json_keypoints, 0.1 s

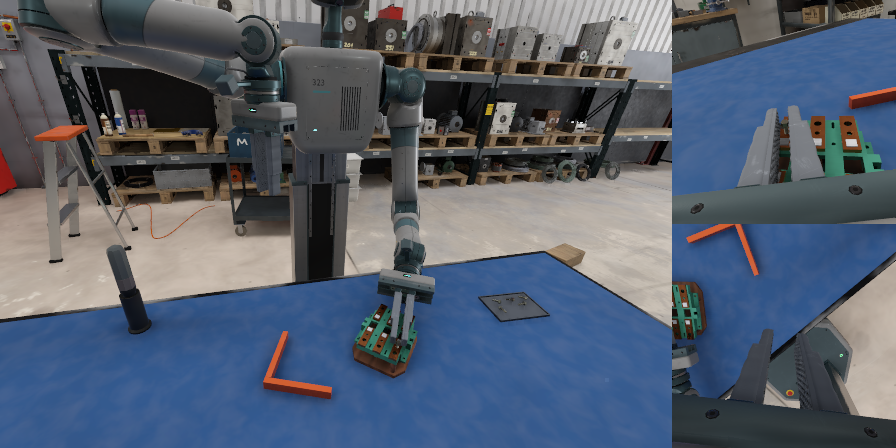R 456 -230 338, 0 1 -100, -77 -64 0, 24. L 661 7 72, 85 -49 -20, -50 -86 0, 11. Base. Camera 1069 -253 551, -86 24 -44, 25 97 4
{"right": {"points": [455.8, -230.3, 457.8, 472.5, -215.4, 337.9, 438.6, -243.8, 337.8]}, "left": {"points": [559.1, 65.9, 96.0, 653.0, -6.4, 71.6, 668.4, 20.1, 71.5]}, "base": [0.0, 0.0, 0.000]}

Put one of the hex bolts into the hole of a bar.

{"right": {"points": [455.7, -230.2, 457.8, 472.4, -215.3, 337.9, 438.5, -243.7, 337.8]}, "left": {"points": [557.5, 66.5, 92.4, 654.0, -1.3, 68.0, 664.2, 16.3, 67.9]}, "base": [0.0, 0.1, 0.000]}
